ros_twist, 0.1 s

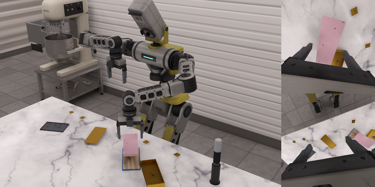R 340 -28 322, 0 0 -100, 0 100 0, 110. L 509 243 134, 0 0 -100, -72 70 1, 100. Base. Camera 1530 1322 1031, -65 -64 -41, -69 72 -2

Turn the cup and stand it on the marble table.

right_twist: {linear: {x: 0.000, y: 0.000, z: 0.000}, angular: {x: 0.00, y: 0.00, z: 0.00}}
right_gripper: {position: 0.110}
left_twist: {linear: {x: 0.004, y: -0.010, z: -0.070}, angular: {x: 0.00, y: 0.00, z: 0.00}}
left_gripper: {position: 0.100}
cmd_vel: {linear: {x: 0.000, y: 0.000}, angular: {z: 0.00}}
